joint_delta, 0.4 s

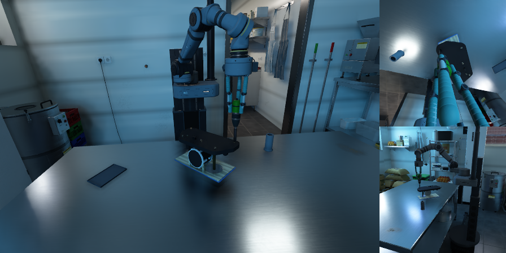R joints 13 -44 35 78 -22 79 -54, 576 179 291, 0 0 -100, 89 -46 0, 35. Torso joints 813. Base. Camera 1292 -33 512, -93 2 -37, 4 100 -5

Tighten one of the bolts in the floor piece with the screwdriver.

R504497501508500495503465 B500500500
